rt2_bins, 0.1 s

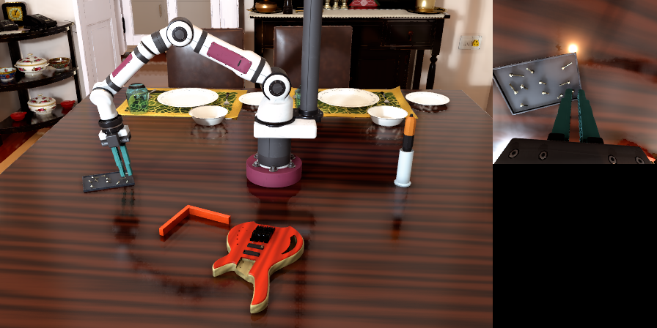R 65 -442 795, -1 16 -99, -10 98 16, 10. Camera 1430 4 1467, -90 -6 -42, -6 100 -1

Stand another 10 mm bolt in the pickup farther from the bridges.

0 128 128 128 128 128 128 222
